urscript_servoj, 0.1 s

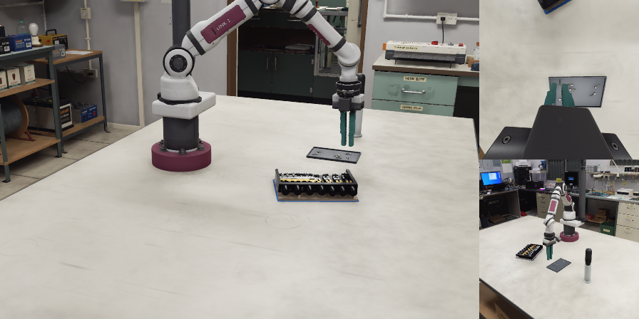R joints -22 46 87 -15 51 107, 441 177 63, 6 0 -100, -99 13 -6, 10. Camera 662 -1350 532, -32 89 -33, 94 34 1
servoj([-0.3879, 0.8072, 1.5210, -0.2550, 0.8861, 1.8750])
rq_move(223)

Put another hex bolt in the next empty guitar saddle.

servoj([-0.4472, 0.9290, 1.3635, -0.3516, 1.0243, 1.8474])
